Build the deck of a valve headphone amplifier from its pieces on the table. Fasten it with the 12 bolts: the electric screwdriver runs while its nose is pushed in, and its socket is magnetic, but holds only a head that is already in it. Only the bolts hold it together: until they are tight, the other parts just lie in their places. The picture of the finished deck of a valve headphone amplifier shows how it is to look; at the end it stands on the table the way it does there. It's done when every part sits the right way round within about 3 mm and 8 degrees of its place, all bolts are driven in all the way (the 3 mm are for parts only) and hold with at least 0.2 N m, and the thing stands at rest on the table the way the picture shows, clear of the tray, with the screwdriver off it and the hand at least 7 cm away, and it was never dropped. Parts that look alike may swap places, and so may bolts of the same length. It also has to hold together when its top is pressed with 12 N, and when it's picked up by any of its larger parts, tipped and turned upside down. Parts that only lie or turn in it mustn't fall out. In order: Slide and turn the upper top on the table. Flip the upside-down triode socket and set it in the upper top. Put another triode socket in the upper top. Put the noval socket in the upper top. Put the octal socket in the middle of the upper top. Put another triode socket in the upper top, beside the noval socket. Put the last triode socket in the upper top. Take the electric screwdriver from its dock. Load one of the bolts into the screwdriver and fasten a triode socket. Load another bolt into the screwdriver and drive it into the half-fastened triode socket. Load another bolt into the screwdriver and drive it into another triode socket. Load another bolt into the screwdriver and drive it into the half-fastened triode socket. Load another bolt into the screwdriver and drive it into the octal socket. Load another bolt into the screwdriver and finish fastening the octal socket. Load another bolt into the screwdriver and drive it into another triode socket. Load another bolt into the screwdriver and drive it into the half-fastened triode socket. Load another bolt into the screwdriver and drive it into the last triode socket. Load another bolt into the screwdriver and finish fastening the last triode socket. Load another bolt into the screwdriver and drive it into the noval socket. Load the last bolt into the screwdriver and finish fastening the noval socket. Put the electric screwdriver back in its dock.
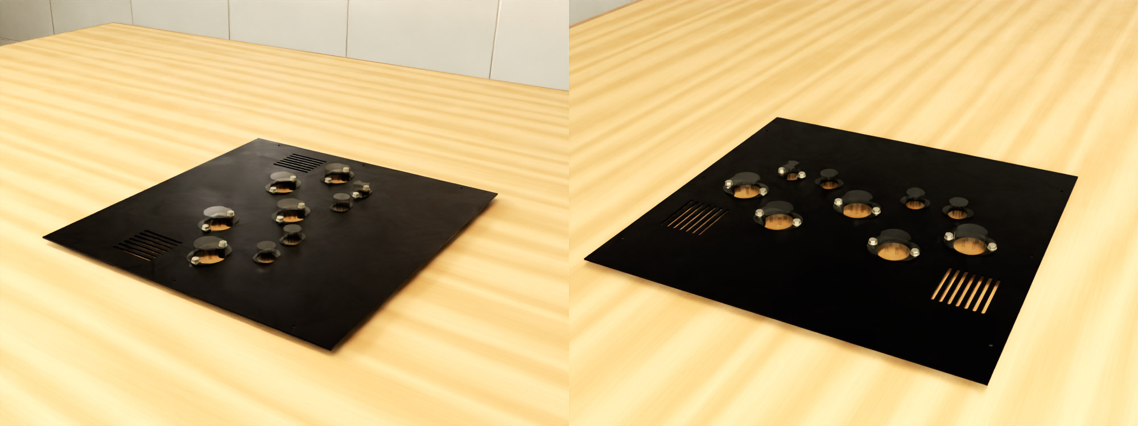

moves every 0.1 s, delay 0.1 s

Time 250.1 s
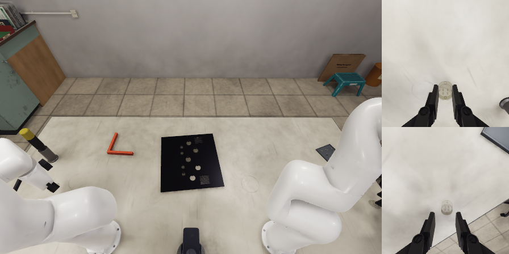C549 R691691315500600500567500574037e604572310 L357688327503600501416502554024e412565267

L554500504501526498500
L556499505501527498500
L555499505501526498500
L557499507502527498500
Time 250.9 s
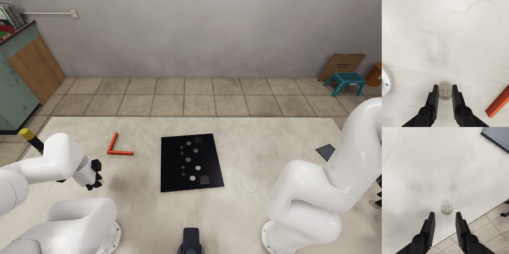C549 R691691315500600500567500574037e604572310 L402687332506600501476501597024e413577239

L555499508502527497500
L555499507502527497500
L556498507502527497500
L557498508503527498500
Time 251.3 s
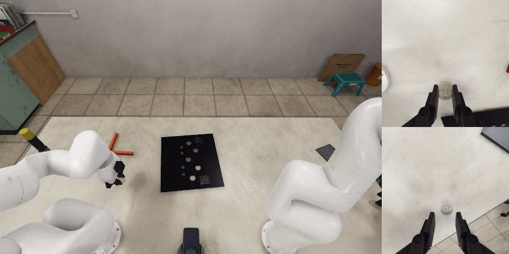C549 R691691315500600500567500574037e604572310 L424687335507600501515498599024e399578242

L557497509503526498500
L556498509503526497500
L555499509502527497500
L556500508502527498500
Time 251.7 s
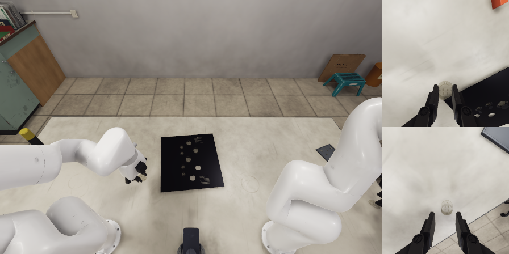C549 R691691315500600500567500574037e603572310 L447686338509600501550494587024e393570260

L557498508503527498500
L557499507503527498500
L557499508503527498500
L557499508504527498500
